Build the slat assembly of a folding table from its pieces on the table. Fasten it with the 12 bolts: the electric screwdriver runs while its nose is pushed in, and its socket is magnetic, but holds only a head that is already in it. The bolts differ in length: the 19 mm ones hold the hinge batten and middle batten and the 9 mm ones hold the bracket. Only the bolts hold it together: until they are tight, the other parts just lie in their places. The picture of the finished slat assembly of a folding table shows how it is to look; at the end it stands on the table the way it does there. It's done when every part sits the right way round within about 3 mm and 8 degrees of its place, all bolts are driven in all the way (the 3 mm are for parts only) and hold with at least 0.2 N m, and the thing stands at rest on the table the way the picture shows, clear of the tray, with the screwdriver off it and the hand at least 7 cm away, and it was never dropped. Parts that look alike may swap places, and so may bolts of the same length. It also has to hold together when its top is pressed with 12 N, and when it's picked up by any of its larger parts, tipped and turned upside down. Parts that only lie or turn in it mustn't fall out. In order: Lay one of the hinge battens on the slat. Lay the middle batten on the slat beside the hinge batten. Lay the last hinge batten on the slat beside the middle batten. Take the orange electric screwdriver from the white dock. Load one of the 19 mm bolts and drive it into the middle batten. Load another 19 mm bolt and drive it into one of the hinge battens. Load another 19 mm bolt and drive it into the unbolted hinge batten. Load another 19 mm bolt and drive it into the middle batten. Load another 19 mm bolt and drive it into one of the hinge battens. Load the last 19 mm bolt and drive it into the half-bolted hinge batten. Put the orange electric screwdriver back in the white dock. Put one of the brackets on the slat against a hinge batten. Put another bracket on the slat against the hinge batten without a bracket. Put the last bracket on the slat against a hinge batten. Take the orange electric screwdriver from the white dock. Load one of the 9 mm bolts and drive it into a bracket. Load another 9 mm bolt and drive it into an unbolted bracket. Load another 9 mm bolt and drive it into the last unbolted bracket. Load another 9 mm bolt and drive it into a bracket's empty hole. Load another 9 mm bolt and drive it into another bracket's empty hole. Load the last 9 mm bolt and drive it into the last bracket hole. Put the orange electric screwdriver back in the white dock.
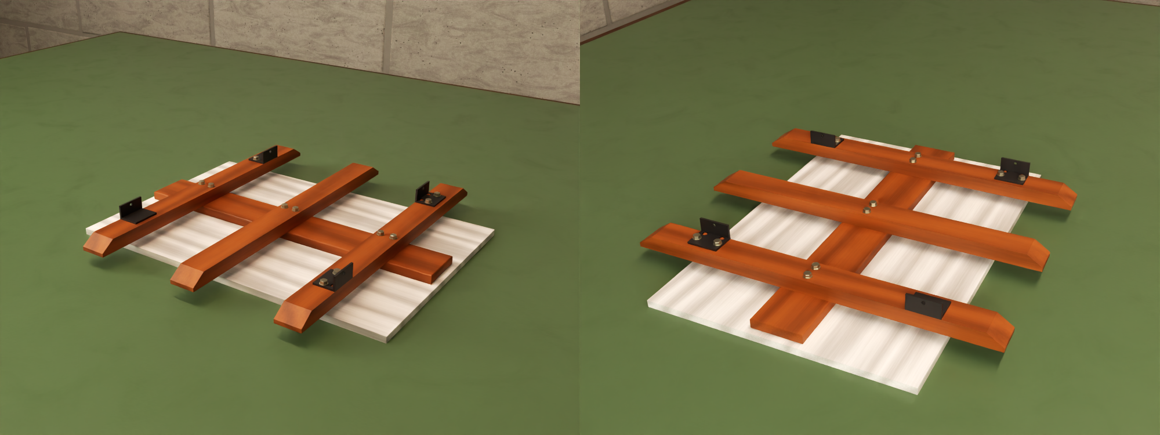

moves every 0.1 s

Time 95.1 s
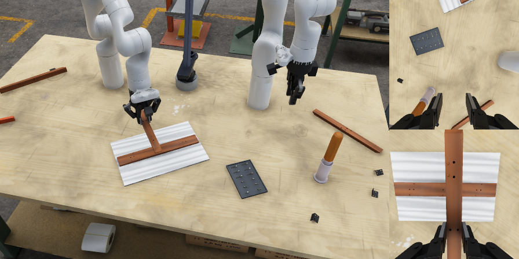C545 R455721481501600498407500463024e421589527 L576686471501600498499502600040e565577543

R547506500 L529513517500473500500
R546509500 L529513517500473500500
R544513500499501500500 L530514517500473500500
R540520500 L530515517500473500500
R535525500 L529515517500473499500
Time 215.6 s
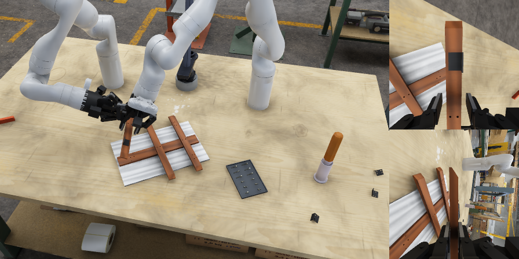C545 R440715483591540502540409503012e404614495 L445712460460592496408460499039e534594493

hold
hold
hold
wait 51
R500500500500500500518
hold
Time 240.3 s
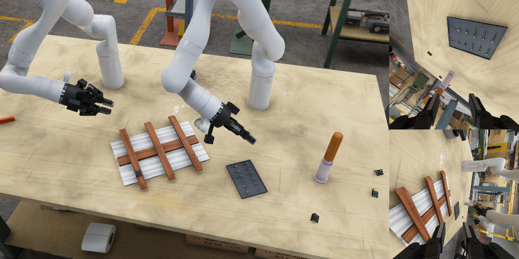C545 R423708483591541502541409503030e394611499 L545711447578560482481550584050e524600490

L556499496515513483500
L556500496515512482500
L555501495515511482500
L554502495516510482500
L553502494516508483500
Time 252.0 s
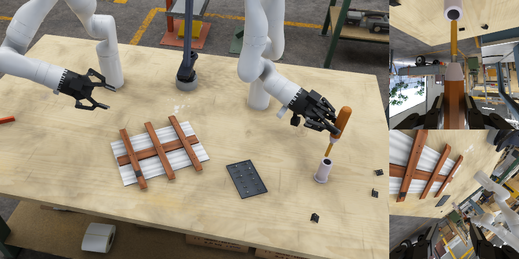C545 R430688472587549501532442575051e400597514 L605690440577529443560498580030e547589494

R507487489484492501500 L479479499507508499500
R507487490485492501500 L476482500508509498500
R507488490485492502500 L472485500509510498500
R507486489484492502500 L467488500510511498500
R507486488484491502500 L464490500510512497500
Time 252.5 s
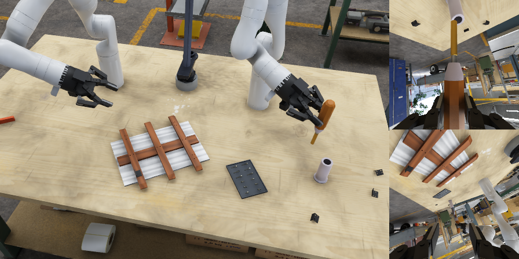C545 R433682467586552500521464591051e402594518 L592682441567536436572485567030e555580516

R509486487482490502500 L459493500511514496500
R510485486481489502500 L455495501512515496500
R511485484480489502500e507498503 L451497501512516496500
R513485483478488502500 L449498501512518496500
R514485483478487502500 L447500501511519495500
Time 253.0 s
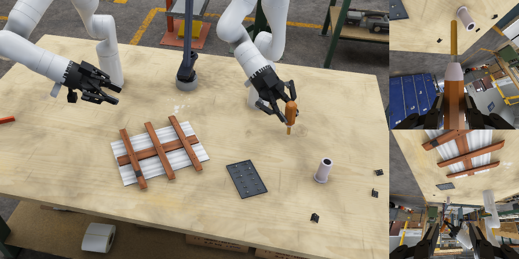C545 R439674458583555499501500600051e404592520 L568680442550547427586466538030e561577528

R513486483478486503500 L446501501510519495500
R515487484478486503500 L446501501510520494500
R517488484478486502500 L446502501509520494500
R518490484478486502500 L446502501508520494500
R518494485479486503500 L446503501508521494500
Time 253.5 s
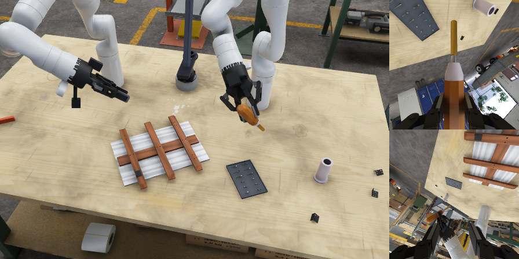C545 R448666449581559498471543586051e406592520 L537680443526557422587452494030e561577530

R520497487480487502500 L447503502507521494500
R521499488481488502500 L447503502505522494500e494500501
R519503491486491502500 L446504502504522494500
R517504494490494501500 L446504502504521494500
R513506497495497500500 L446505503503522494500
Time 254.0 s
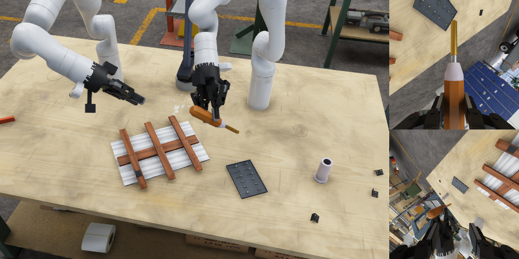C545 R458667444579561496456561566051e410593518 L511683444504562422573445460030e557578528

R508505499 L447504503502522494500
R503503500 L450504503501521494500
L455504502501518495500
L467503501500514497500
L479502501500509498500
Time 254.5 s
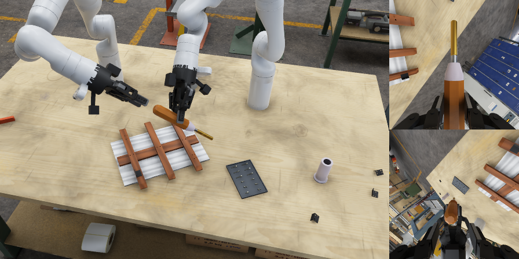C545 R460668444579561496456562565051e410594518 L486685445483564426547439436030e551579523

L491500500500505499500
R500500500 L498500500
hold
L500499500
hold
L500499500
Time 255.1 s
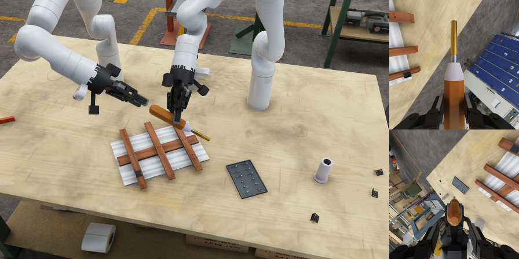C545 R460668444579561496456562565051e410594518 L485685445481565426545439435030e550579523

hold
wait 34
R501500500
R502502500500500501500
R505505500
R509507500
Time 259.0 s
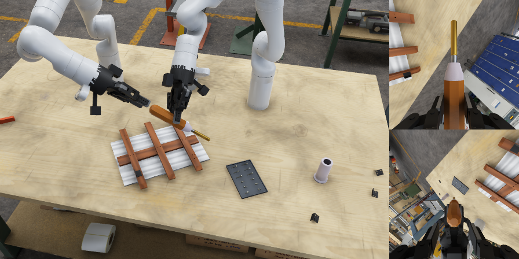C545 R461669444579561496455562565051e411594518 L485685445481565426545439435030e550579523

R512510500
R513510500500501500500
R513510500
R514509499
R513510500
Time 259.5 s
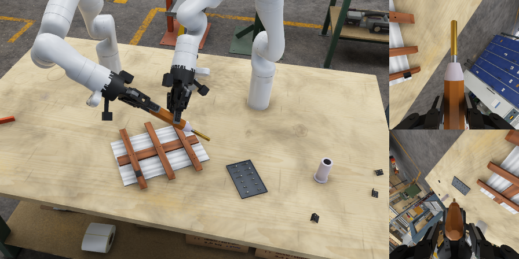C545 R469675443579561496456562565051e414594517 L485685445481565426545439435030e550579523

R511509499
R511508500500500500500e509503497
R510506500
R506505500
R503502500
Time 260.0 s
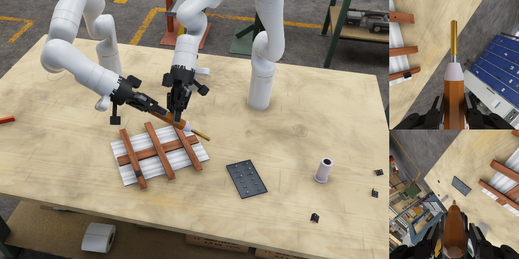C545 R473678443579561496456562565051e417596516 L485685445481565426545439435030e550579523

R502502500
hold
R500500500500500500460
R500500500500500500460
R499500500500500500460
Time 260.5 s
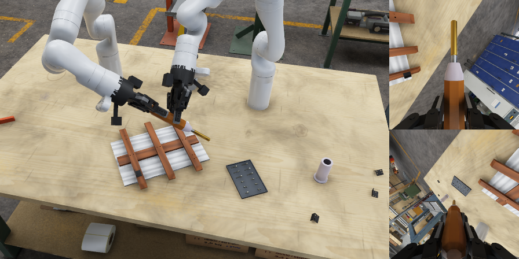C545 R474678443579561496456562565031e417596516 L485685445481565426545439435030e550579523

R500500500500500500466
hold
R500500500
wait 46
L500500500500500500520
hold
hold
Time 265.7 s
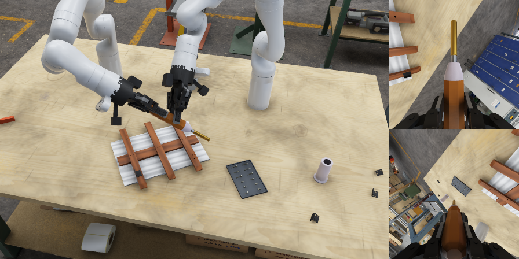C545 R473679443579562496455561565031e417596516 L485685445481565426545439435040e550579523

hold
L500500501
L501498503
L502494507
L504487516
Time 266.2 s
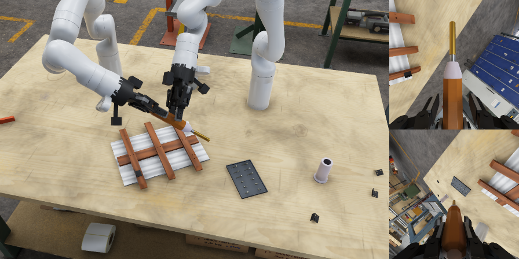C545 R474679443579562496455561565031e417596516 L485684447481565426545439435051e552579524

L506481523500499501500
L507478526501497504500
R499498500 L508480525503493507500
R496497500 L509485520506489511500
R491495501501501501500 L509492515508485515500
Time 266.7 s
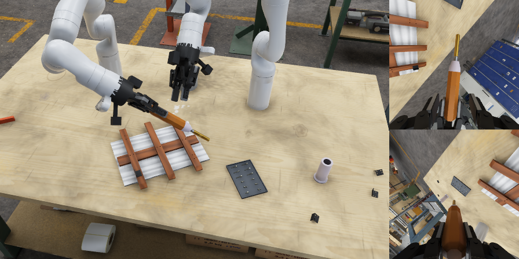C545 R473678443579562496455561565031e417596516 L489674459481566427557447437051e564577534

R482491503503504503500 L510497510508482518500
R472487506505507505500 L510500507508481519500
R460486509508510508500 L512504504509481518500
R453487512510512510500 L512505502509481518500
R451489514511514511500 L512507501508481518500
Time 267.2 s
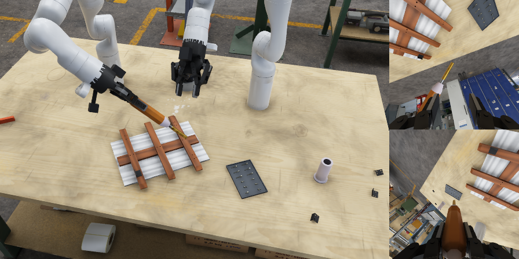C545 R456673447569572492459548578031e415590525 L494675463482570431589481458051e569576538

R450490515511515512500 L512507501508481518500
R449493516510515512500 L513507500508480517500
R449494516509515512500 L512508500508480517500
R449496516509516511500 L511509500508480517500
R450497515508517511500e501493517 L511509499508480517500
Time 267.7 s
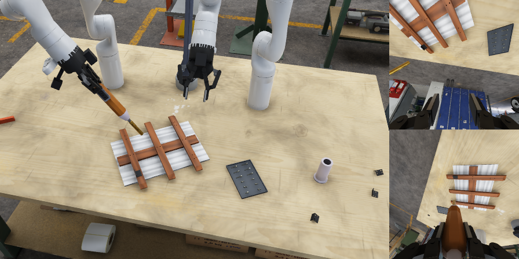C545 R429669456550586489477525594031e413584537 L500679463483575435598516494051e572576540

R450498515507518511500 L511509499508479516500
R451500516506518511500 L511510498508479516500
R449502517505518511500 L511510498508479515500
R450504517505518511500 L511509498507479515500
R450508517504519511500 L511509498507478515500
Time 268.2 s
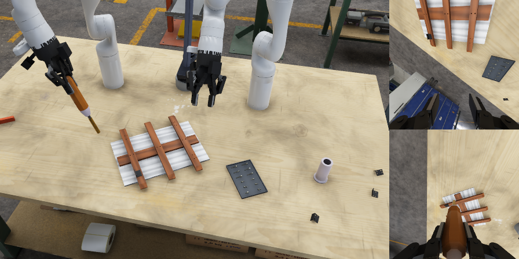C545 R402670465527595486507513599031e412581546 L505683462486579440584542535051e572577541

R453512516503519511500 L511510498507478515500
R458517514502518510500 L510510498507478515500
R467520512501515509500 L511510498507478514500
R478518508501511507500 L510509498507478514500
R487512505501508505500 L511510498507477513500
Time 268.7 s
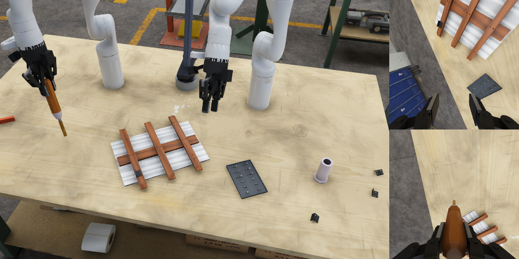C545 R382679472506599484534513593031e412579552 L511688460488583445547553570051e572576541

R494505502 L510510498507477513500
L510510497507477513460
L510510497507477513460
L510510498507476512461
L509510498507476511500
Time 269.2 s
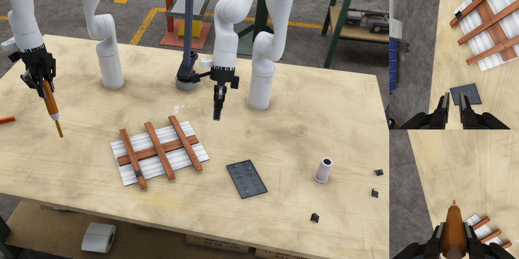C545 R380681472503599485537513592031e413579552 L516693458490587452499548587008e570576539

L509509497506476511500
L510510497506476511500
L510511498506476511500
L510511498506475510500
L509510498506475510500
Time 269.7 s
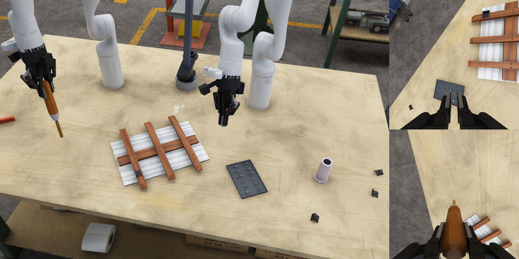C545 R380681472503599485537513592031e413579551 L521698456493591458450533580009e567577535

L509510497506475510500
L509511497506475509500
L509511497506475509500
L509510497506475509500
L509511496506474508500
